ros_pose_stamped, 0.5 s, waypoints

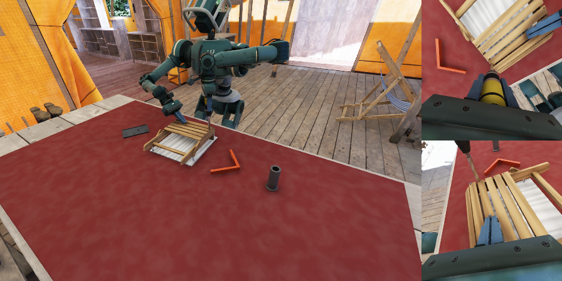R 431 85 96, 1 77 -64, 100 0 1, 2. L 407 241 210, 1 0 -100, -71 -70 -1, 34. Base. Camera 1087 734 598, -67 -48 -57, -57 82 -2
right_pose: {position: {x: 0.4312, y: 0.0855, z: 0.0955}, orientation: {x: -0.638, y: -0.641, z: -0.304, w: 0.298}}
right_gripper: {position: 0.0020}
left_pose: {position: {x: 0.4067, y: 0.2408, z: 0.2099}, orientation: {x: -0.923, y: 0.384, z: -0.004, w: 0.002}}
left_gripper: {position: 0.0342}
base: {forward: 0.0000, left: 0.0000, turn_left: 0.000}

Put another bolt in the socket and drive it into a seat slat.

right_pose: {position: {x: 0.4312, y: 0.0856, z: 0.0898}, orientation: {x: -0.641, y: -0.642, z: -0.299, w: 0.296}}
right_gripper: {position: 0.0034}
left_pose: {position: {x: 0.4069, y: 0.2407, z: 0.2143}, orientation: {x: -0.923, y: 0.385, z: -0.004, w: 0.000}}
left_gripper: {position: 0.0000}
